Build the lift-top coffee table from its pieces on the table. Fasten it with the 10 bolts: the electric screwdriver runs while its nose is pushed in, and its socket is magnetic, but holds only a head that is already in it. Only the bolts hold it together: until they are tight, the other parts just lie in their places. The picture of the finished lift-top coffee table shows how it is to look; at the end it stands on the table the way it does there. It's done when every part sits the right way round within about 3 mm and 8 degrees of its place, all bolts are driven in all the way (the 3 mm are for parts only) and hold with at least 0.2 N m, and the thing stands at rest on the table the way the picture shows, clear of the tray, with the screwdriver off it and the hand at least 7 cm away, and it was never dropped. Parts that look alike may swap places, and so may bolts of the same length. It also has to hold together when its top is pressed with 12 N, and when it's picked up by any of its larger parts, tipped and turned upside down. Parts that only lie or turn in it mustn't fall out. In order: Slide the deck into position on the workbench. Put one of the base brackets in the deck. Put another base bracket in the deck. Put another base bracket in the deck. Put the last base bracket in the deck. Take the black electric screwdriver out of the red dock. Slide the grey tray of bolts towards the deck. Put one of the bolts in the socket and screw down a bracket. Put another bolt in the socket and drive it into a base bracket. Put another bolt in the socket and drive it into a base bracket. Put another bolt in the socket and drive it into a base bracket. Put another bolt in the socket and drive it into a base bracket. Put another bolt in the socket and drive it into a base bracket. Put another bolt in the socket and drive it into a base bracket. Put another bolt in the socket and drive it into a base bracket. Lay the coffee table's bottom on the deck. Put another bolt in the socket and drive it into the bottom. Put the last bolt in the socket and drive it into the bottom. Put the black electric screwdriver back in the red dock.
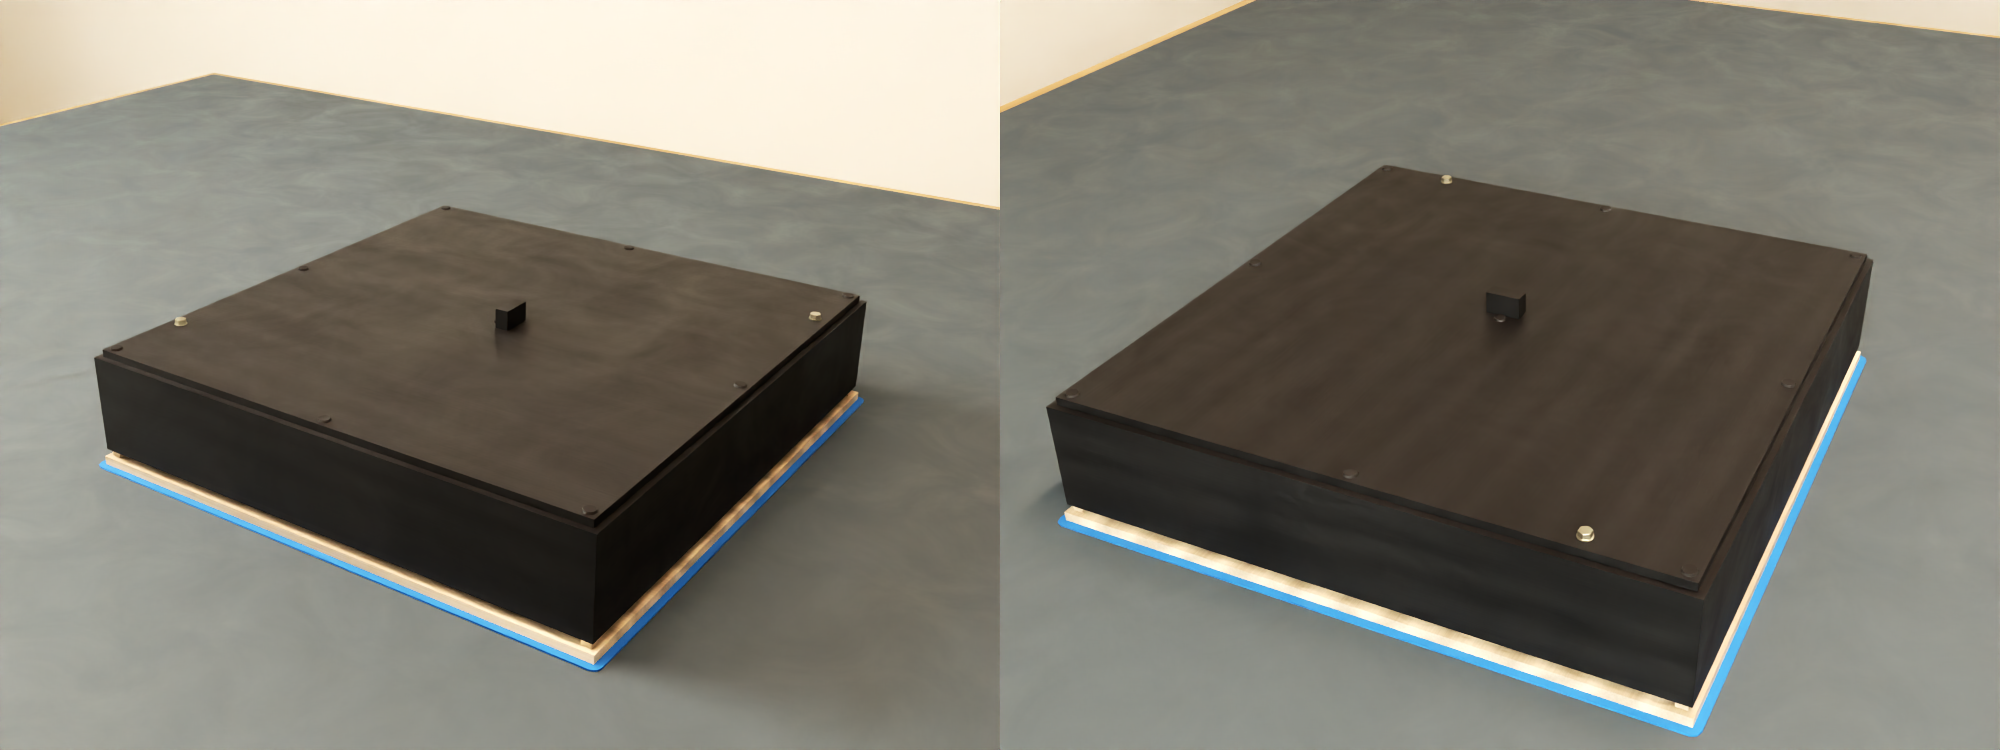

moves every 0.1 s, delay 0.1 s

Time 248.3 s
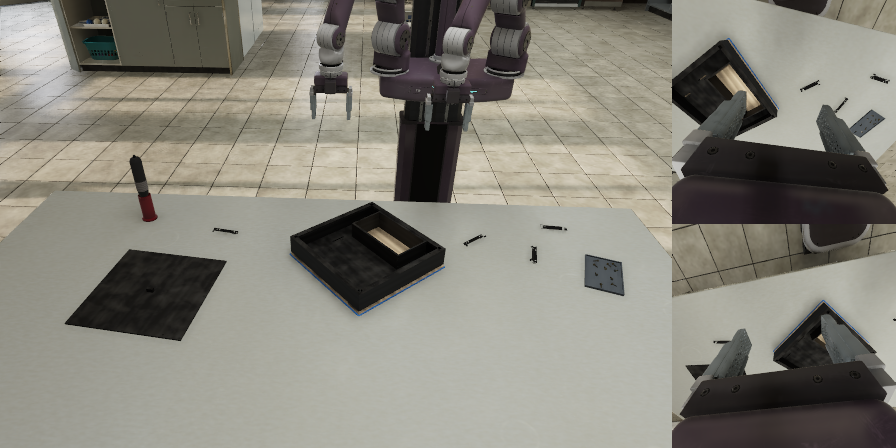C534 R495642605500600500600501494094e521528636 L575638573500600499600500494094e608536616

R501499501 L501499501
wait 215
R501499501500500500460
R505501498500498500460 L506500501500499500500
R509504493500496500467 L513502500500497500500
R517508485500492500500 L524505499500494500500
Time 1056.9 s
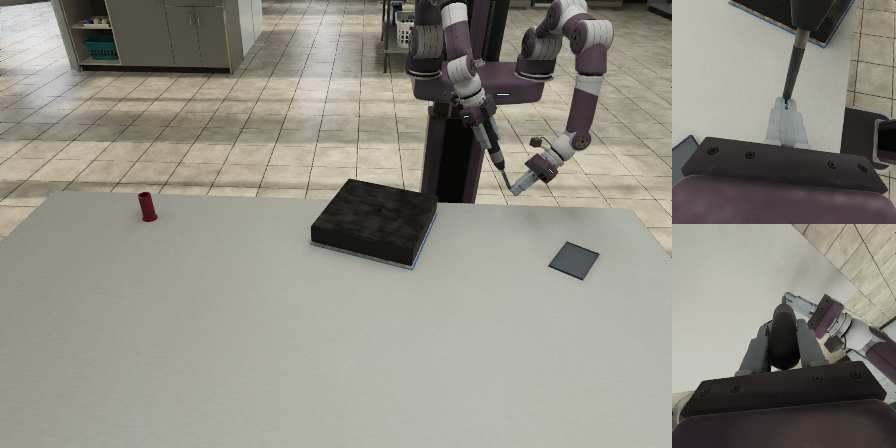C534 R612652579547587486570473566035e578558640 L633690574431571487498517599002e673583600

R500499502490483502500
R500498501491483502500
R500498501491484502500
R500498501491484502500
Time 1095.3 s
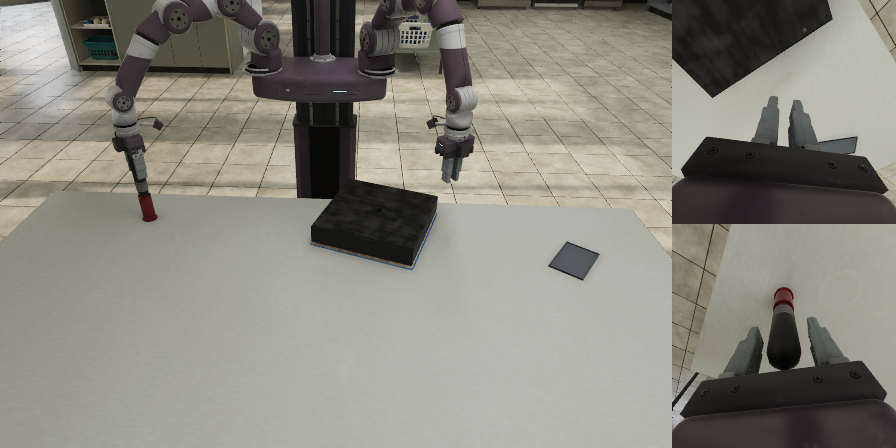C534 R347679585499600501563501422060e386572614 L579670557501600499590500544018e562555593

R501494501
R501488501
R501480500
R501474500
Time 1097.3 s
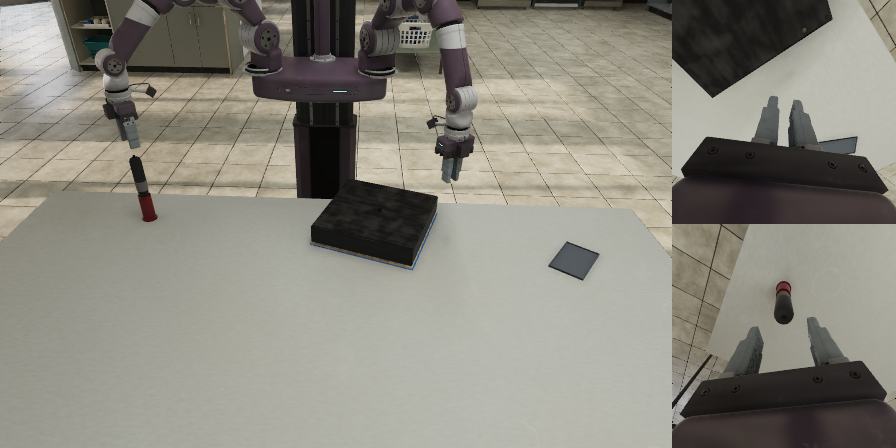C534 R348654585499600501563501422060e391555619 L579670557501600499590500544018e562555593

done
